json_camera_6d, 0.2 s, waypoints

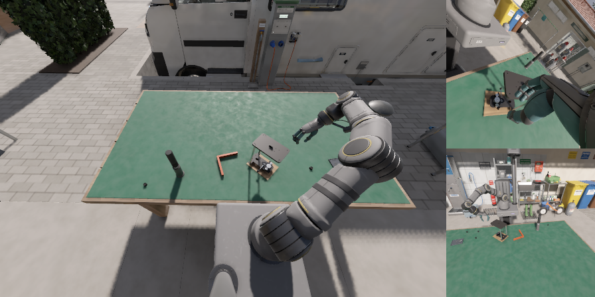R 358 -36 680, -2 62 79, -99 8 -9, 30, tips 12 18 105, 21 60 105, 5 61 105. Base. Head 1 55. Camera 785, 0 -58 -82
{"arm": {"position": [0.358, -0.036, 0.680], "rotation": [0.123, 0.781, -0.612, -0.992, 0.082, -0.095], "gripper": 0.030, "thumb": [0.012, 0.018, 0.105], "index": [0.021, 0.060, 0.105], "middle": [0.005, 0.061, 0.105]}, "base": [0.000, 0.000, 0.000], "head": [0.019, 0.958]}

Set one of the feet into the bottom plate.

{"arm": {"position": [0.389, -0.015, 0.706], "rotation": [-0.096, 0.791, -0.604, -0.995, -0.092, 0.038], "gripper": 0.030, "thumb": [0.013, 0.018, 0.105], "index": [0.020, 0.060, 0.105], "middle": [0.005, 0.060, 0.105]}, "base": [0.000, 0.000, 0.000], "head": [0.018, 0.959]}
